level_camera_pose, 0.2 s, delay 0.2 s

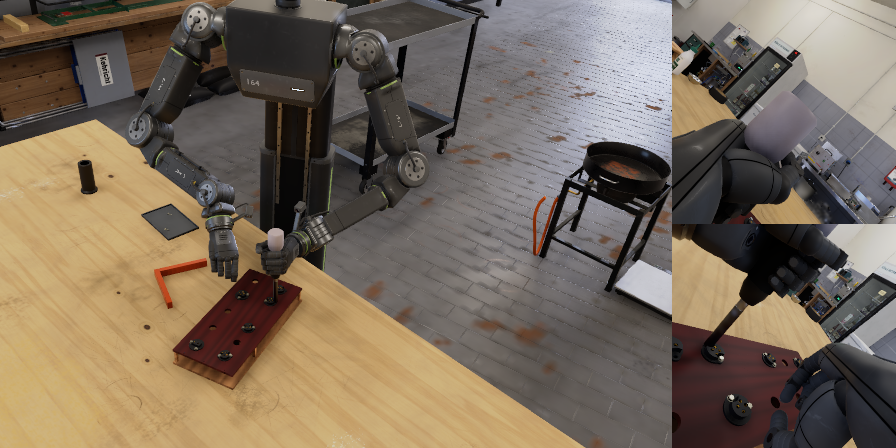R -169 941 1101, 7 97 -25, 28 -26 -92, 3, tips 14 28 91, 16 50 92, 6 37 62, -8 33 55, -18 33 50. L -118 836 1064, -95 -5 -30, -30 14 94, 0, tips 29 -54 86, 17 -31 59, 5 -29 58, -8 -26 55, -18 -25 53. Base. Camera 1787, 4 57 82, 100 -8 0
R458735525507597475528474408003t500500500i500500500m500500500r500500500l500500500 L470709516405495470470514594000t500500500i500500500m500500500r500500500l500500500 B500500500

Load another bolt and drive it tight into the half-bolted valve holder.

L470710516405494470470513594000t498496497i502491488m500492489r499491488l500492484
